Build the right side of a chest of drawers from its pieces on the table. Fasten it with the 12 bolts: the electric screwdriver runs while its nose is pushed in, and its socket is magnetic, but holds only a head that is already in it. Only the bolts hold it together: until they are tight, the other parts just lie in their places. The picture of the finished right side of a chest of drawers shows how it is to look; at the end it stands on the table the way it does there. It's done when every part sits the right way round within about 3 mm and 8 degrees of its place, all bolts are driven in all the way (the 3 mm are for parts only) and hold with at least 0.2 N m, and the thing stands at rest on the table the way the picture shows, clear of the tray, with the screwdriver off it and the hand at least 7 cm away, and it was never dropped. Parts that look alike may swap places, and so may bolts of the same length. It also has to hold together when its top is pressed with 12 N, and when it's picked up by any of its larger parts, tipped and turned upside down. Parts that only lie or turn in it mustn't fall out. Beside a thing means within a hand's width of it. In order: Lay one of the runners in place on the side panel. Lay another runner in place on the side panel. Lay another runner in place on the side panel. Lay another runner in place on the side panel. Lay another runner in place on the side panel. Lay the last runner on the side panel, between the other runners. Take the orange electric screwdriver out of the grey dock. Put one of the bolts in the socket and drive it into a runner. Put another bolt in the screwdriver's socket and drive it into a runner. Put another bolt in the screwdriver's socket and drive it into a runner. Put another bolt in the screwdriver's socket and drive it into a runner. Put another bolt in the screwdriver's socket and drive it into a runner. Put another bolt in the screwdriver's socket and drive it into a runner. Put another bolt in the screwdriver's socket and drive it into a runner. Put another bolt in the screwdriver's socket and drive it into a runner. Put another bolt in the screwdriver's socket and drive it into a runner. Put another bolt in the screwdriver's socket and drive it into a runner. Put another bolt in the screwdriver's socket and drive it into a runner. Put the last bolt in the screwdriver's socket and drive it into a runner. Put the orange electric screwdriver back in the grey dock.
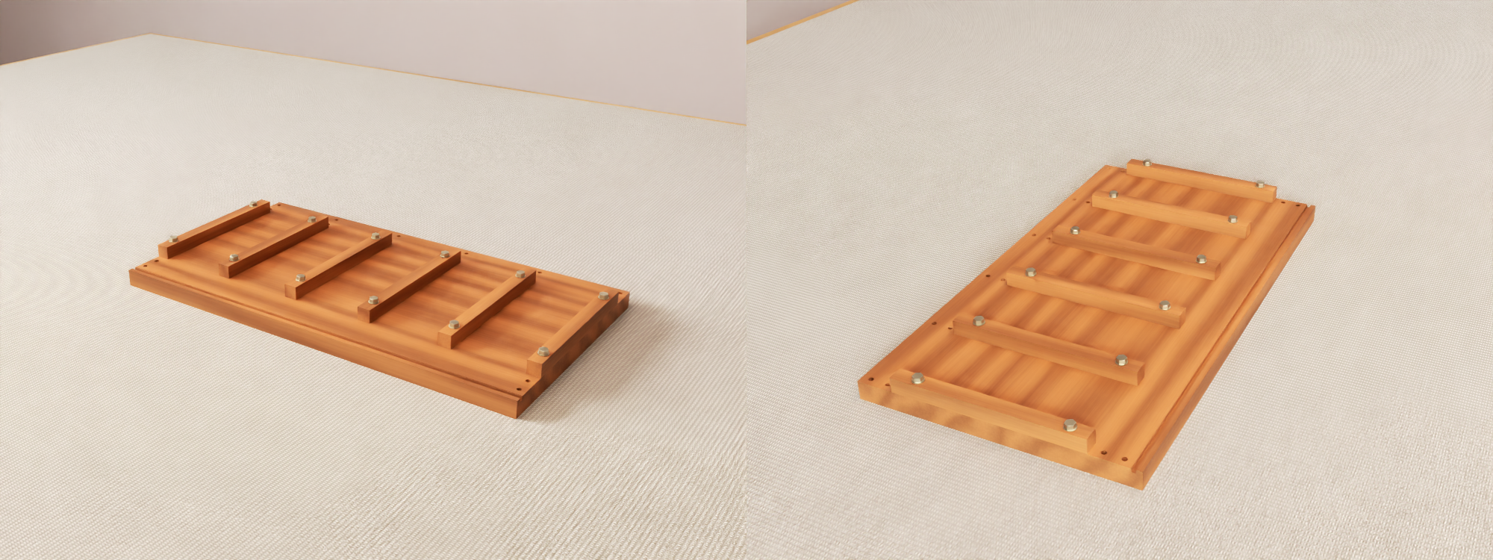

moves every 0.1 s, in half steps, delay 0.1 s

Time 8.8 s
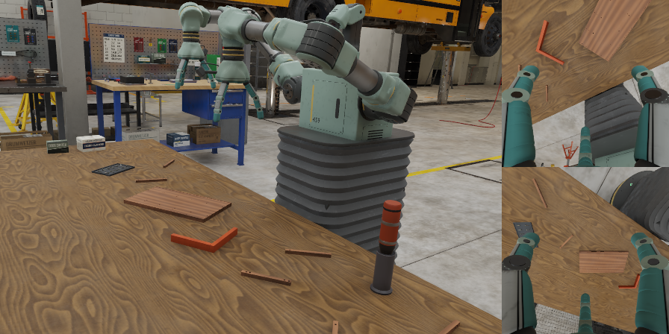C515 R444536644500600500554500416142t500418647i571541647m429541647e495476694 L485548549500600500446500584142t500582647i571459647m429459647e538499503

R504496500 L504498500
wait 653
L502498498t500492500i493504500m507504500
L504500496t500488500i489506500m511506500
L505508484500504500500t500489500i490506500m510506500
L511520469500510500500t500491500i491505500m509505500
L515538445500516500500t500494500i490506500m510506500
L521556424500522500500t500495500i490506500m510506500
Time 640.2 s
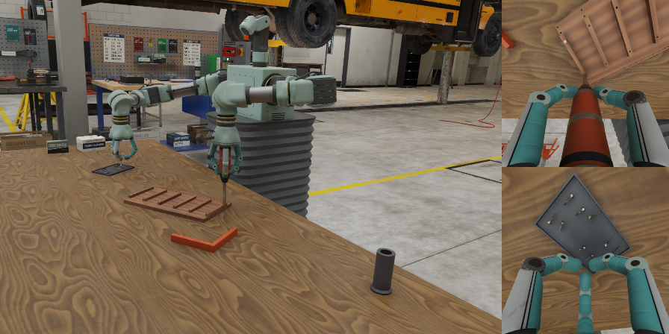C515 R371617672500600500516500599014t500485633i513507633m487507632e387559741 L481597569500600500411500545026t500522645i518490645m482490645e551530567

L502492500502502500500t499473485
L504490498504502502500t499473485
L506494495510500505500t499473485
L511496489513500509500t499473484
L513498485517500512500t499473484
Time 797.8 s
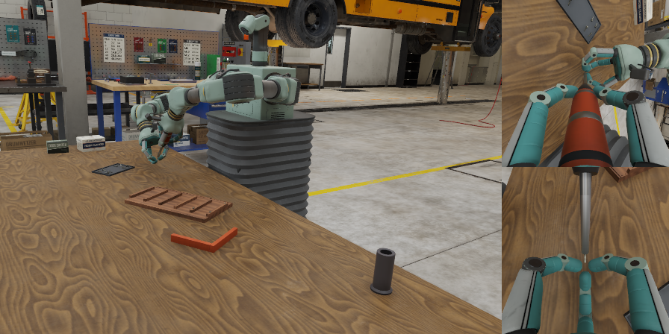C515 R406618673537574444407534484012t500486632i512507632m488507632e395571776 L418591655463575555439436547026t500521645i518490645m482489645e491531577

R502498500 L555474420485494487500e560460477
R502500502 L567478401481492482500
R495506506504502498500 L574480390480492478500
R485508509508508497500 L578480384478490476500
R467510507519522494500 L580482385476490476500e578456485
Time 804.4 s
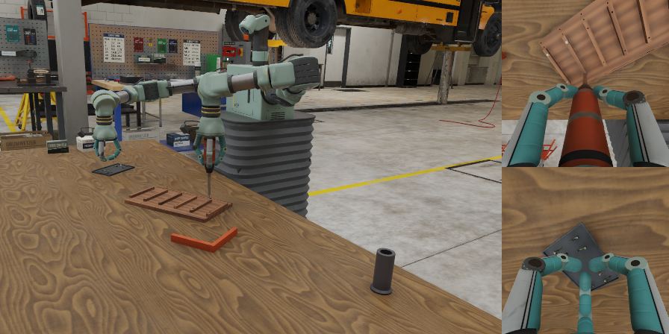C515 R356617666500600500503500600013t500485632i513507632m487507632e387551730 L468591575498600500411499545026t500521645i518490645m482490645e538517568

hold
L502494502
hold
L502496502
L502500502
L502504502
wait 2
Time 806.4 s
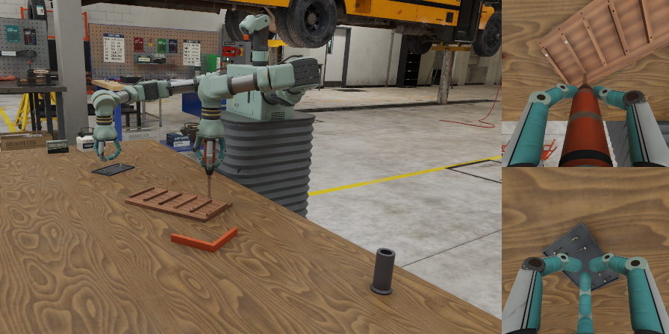C515 R356617666500600500503500600013t500485632i513507632m487507632e387551730 L468593575499600500411499545026t500521645i518490645m482490645e538518568

hold
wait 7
L502500504
L502502504
L502508504
L502510504
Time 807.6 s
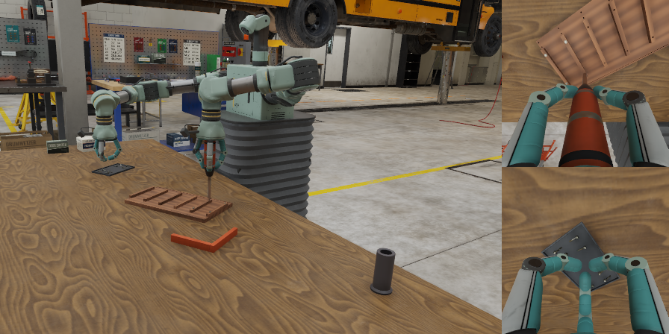C515 R356617666500600500503500600013t500485632i513507632m487507632e387551730 L468594576498600500411499545026t500521645i518490645m482489645e537519568

L502512504
L502510504
hold
L502508502
Lt500474485
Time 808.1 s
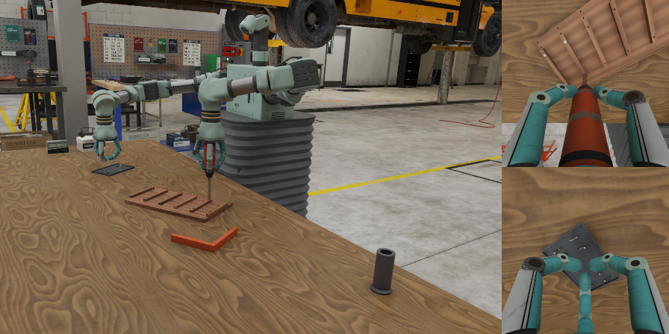C515 R356617666500600500503500600013t500485632i513507632m487507632e387552730 L468595576498600499411499545026t500521645i518490645m482489645e537519567

hold
hold
L502508502
hold
hold
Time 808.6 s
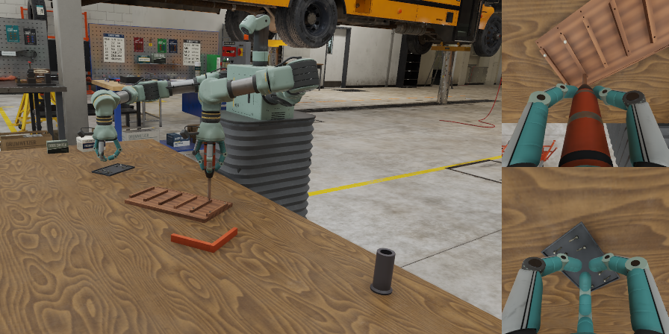C515 R356617666500600500503500600013t500485632i513507632m487507632e387552730 L468595576499600499411499545026t500521645i518490645m482489645e537519567

hold
hold
hold
hold
hold
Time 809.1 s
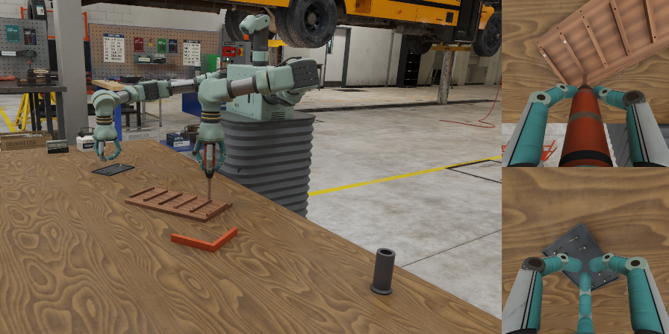C515 R356617666500600500503500600013t500485632i513507632m487507632e387552730 L468596576499600499411499545026t500521645i518490645m482489645e537520567

L502506502
hold
L502508502
hold
hold
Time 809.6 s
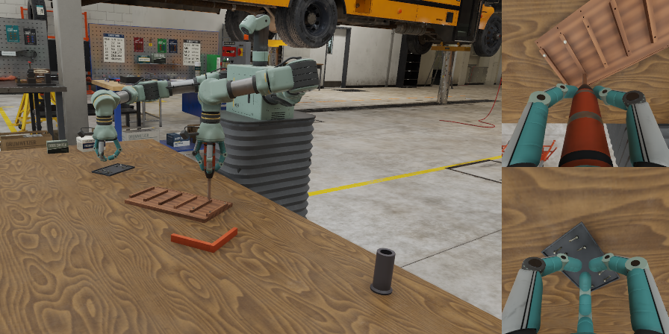C515 R356617666500600500503500600013t500485632i513507632m487507632e387552730 L468596576499600500411499545026t500521645i518490645m482489645e537520567

hold
hold
hold
hold
hold
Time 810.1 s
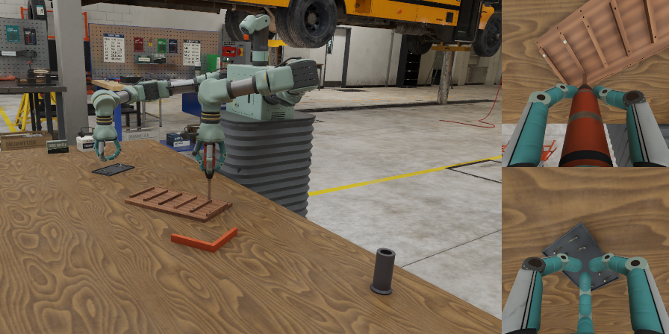C515 R356617666500600500503500600013t500485632i513507632m487507632e387552730 L468596576499600500411499545026t500521645i518490645m482489645e537520567

L502506502
hold
hold
L502506502
hold
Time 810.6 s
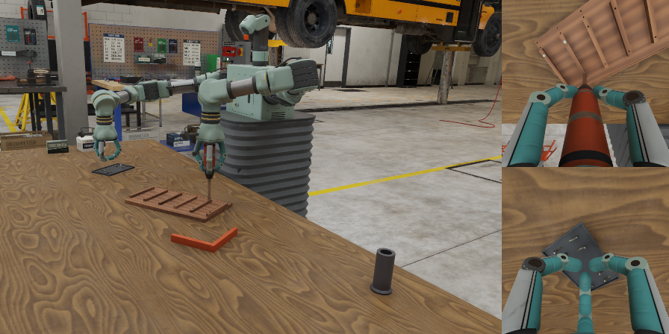C515 R356617666500600500503500600013t500485632i513507632m487507632e387552730 L468596576499600500411499545026t500521645i518490645m482489645e537520567

L502508502
hold
hold
hold
hold
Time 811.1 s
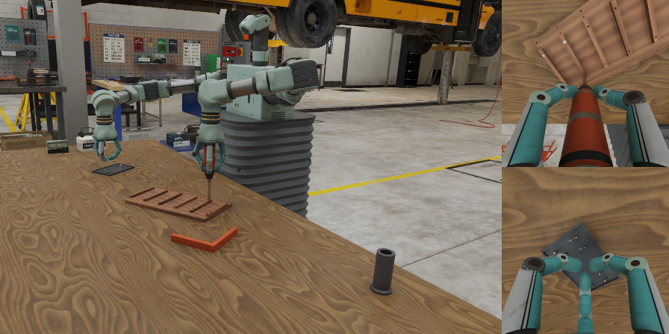C515 R356617666500600500503500600013t500485632i513507632m487507632e387552730 L468597576499600500411499545026t500521645i518490645m482489645e537520567

hold
L502506502
hold
Lm537519469
L502506502
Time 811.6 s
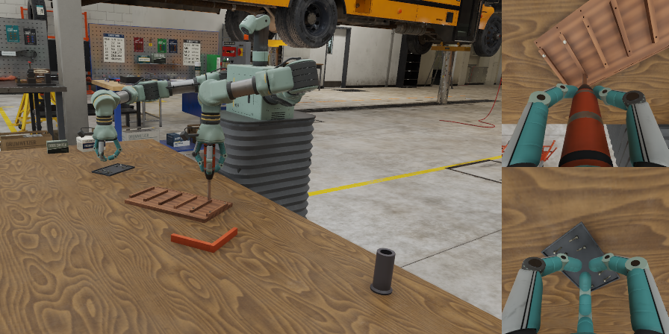C515 R356617666500600500503500600013t500485632i513507632m487507632e387552730 L468597576499600500411499545026t500521645i518490645m482489645e537520567

hold
L502506504
hold
hold
hold
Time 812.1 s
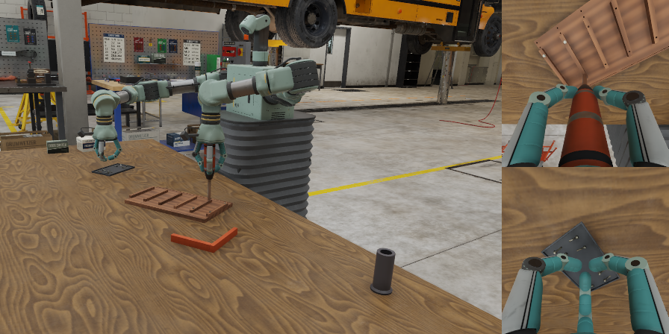C515 R356617666500600500503500600013t500485632i513507632m487507632e387552730 L468597576499600499411499545026t500521645i517489645m481490645e537520567

hold
hold
hold
hold
Lm538517468
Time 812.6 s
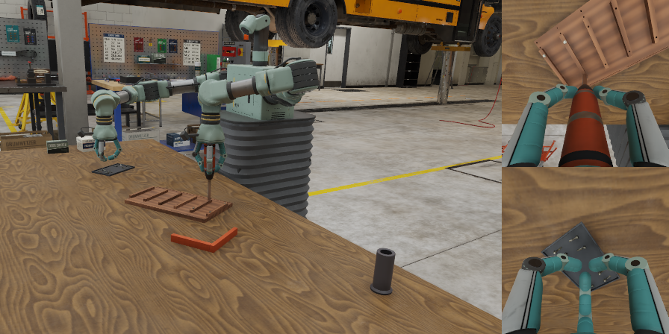C515 R356617666500600500503500600013t500485632i513507632m487507632e387552730 L468597576499600499411499545026t500521645i517489645m481490645e537520567

hold
L502502502
L502496502
L502490502502500500500i465520471
L504490500506500503500
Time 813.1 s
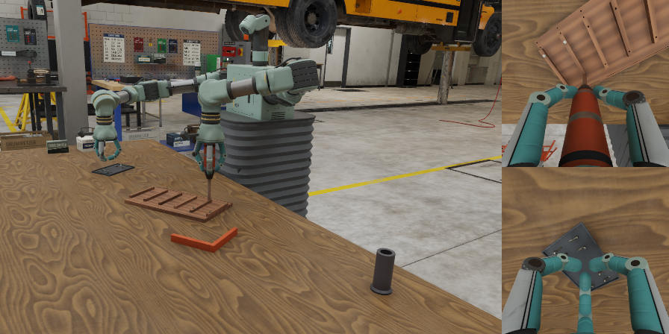C515 R356617666500600500503500600013t500485632i513507632m487507632e387552730 L468596576499600500411499545026t500521645i518489645m482490645e537520567

L506492495510500505500
L511496489513500509500
L513496485517500512500
L514496483519500514500
L516498483521500514500i465520471
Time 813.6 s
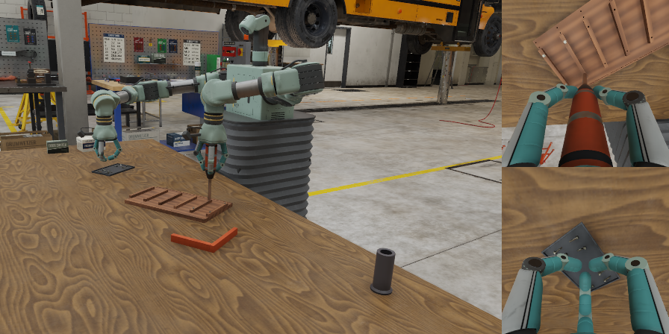C515 R356617666500600500503500600013t500485632i513507632m487507632e387551730 L469596574494600506411492545026t500521645i518490645m482490645e541521567

L516498481523500514500
L516500481523500514500
L516500481523500514500
L516500483521500514500
L516500483519500514500
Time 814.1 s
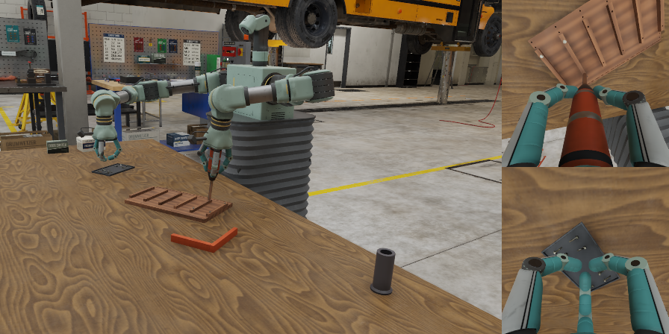C515 R356617666500600500503500600013t500485632i513507632m487507632e387551730 L471596570486597519412479543026t500521645i518490645m482490645e549526567

L513498485517500512500
L511496489515500511500
L507492493513500507500
L506488495509500507500
L504480498
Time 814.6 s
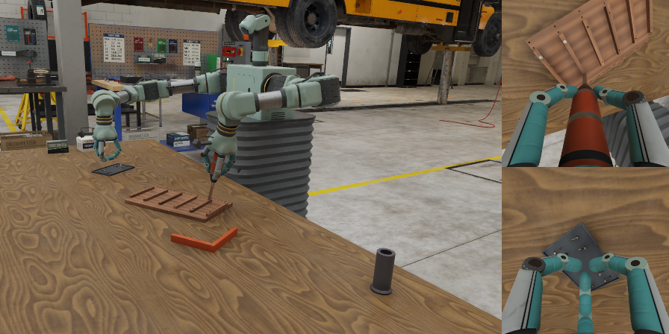C515 R356617666500600500503500600013t500485632i513507632m487507632e387552730 L473597567479593530414468539026t500521645i518490645m482490645e554530568

L504472500504502502500
L502464502
L502460502
L502464502i465520471
L502470502
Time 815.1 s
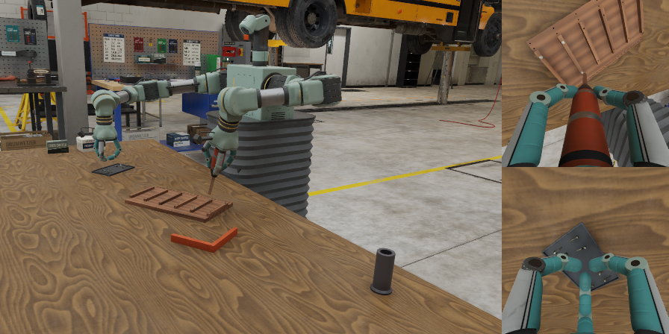C515 R356617666500600500503500600013t500485632i513507632m487507632e387551730 L474593567477592533415465539026t500521645i518490645m482490645e555529568

L500478502
hold
L500490504
L502492504
hold
